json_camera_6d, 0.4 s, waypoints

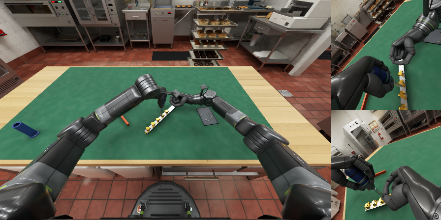R 31 -31 651, -82 57 -8, -51 -65 56, 0, tips 18 43 107, 19 51 108, 7 44 67, -10 41 60, -21 40 55. L -21 -36 609, 1 63 78, -26 75 -60, 21, tips 19 -29 124, 24 -65 125, 6 -65 125, -10 -44 56, -21 -42 51. Base. Head 0 46. Camera 592, 0 -65 -76
{"right": {"position": [0.031, -0.031, 0.651], "rotation": [-0.272, -0.500, -0.822, -0.505, -0.652, 0.565], "gripper": 0.000, "thumb": [0.018, 0.043, 0.107], "index": [0.019, 0.051, 0.108], "middle": [0.007, 0.044, 0.067], "ring": [-0.010, 0.041, 0.060], "little": [-0.021, 0.040, 0.055]}, "left": {"position": [-0.021, -0.036, 0.609], "rotation": [0.965, 0.200, -0.168, -0.261, 0.754, -0.602], "gripper": 0.021, "thumb": [0.019, -0.029, 0.124], "index": [0.024, -0.065, 0.125], "middle": [0.006, -0.065, 0.125], "ring": [-0.010, -0.044, 0.056], "little": [-0.021, -0.042, 0.051]}, "base": [0.000, 0.000, 0.000], "head": [0.000, 0.797]}

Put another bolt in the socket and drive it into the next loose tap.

{"right": {"position": [0.031, -0.031, 0.651], "rotation": [-0.272, -0.501, -0.822, -0.506, -0.652, 0.565], "gripper": 0.000, "thumb": [0.019, 0.052, 0.101], "index": [0.021, 0.043, 0.103], "middle": [0.007, 0.044, 0.067], "ring": [-0.010, 0.041, 0.059], "little": [-0.021, 0.040, 0.055]}, "left": {"position": [-0.021, -0.030, 0.614], "rotation": [0.965, 0.198, -0.171, -0.261, 0.751, -0.607], "gripper": 0.006, "thumb": [0.019, -0.061, 0.110], "index": [0.021, -0.050, 0.119], "middle": [0.006, -0.048, 0.118], "ring": [-0.010, -0.044, 0.055], "little": [-0.021, -0.042, 0.051]}, "base": [0.000, 0.000, 0.000], "head": [0.000, 0.797]}
